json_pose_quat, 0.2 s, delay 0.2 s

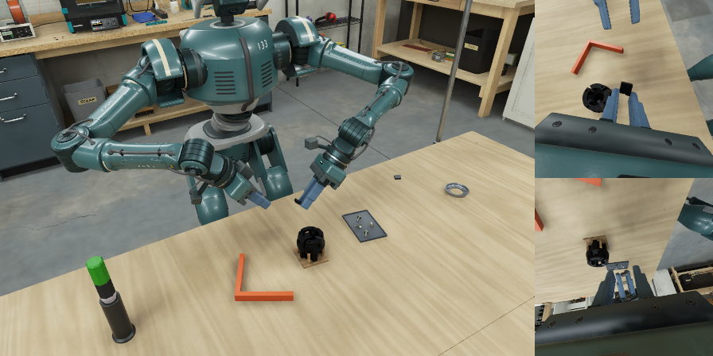R 440 -118 162, 0 64 -76, -100 0 0, 32. L 455 -5 120, -1 -65 -76, -92 31 -25, 18. Base. Camera 1119 -418 721, -75 35 -56, 46 89 -5
{"right": {"position": [0.440, -0.118, 0.162], "rotation": [0.243, -0.665, 0.664, 0.242], "gripper": 0.032}, "left": {"position": [0.455, -0.005, 0.120], "rotation": [0.195, 0.512, -0.785, 0.289], "gripper": 0.018}, "base": [0.000, 0.000, 0.000]}

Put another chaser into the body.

{"right": {"position": [0.439, -0.118, 0.162]}, "left": {"position": [0.442, -0.080, 0.134], "rotation": [0.294, 0.634, -0.650, 0.300], "gripper": 0.009}}
